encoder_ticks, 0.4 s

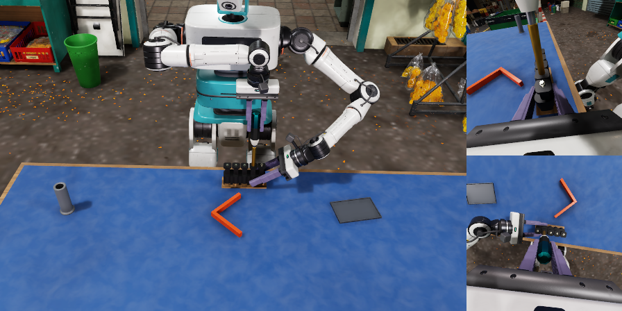R joints 105 -2 -87 86 -75 94 87, 372 88 252, 0 0 -100, 3 -100 0, 30. L joints 26 56 -55 105 -70 47 -75, 375 90 28, 2 -84 -55, -100 -3 0, 41. Torso joints 342. Base. Camera 1529 54 1082, -77 -2 -64, -4 100 1
3242,2026,1060,3032,1190,3113,3043,30,2346,2685,1426,3243,1252,2586,1199,41,342,0,0,2048

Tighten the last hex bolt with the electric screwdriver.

3260,2011,1075,3004,1205,3131,3036,0,2346,2685,1426,3244,1250,2585,1198,1,343,0,0,2048
